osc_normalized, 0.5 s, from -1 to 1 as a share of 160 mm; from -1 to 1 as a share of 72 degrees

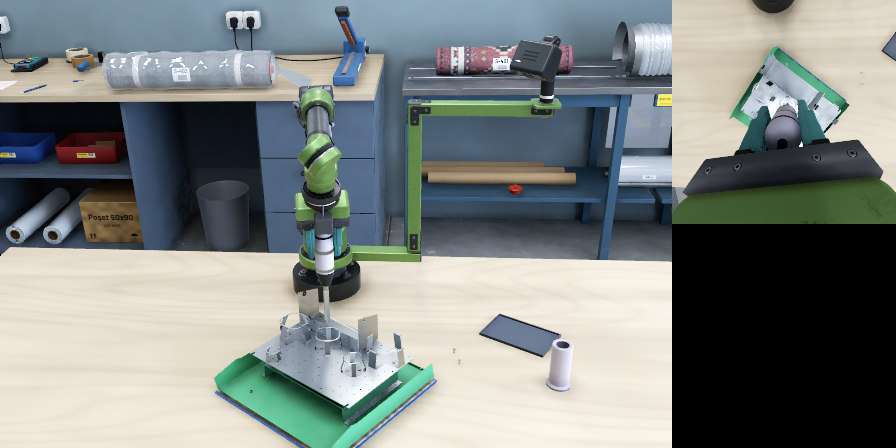R 359 54 291, -31 -5 -95, -19 98 0, 38. Camera 1553 246 907, -90 -13 -42, -12 99 -4

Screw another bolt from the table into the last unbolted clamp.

[-0.116, -0.330, -0.043, 0.002, -0.001, 0.045, 0.40]
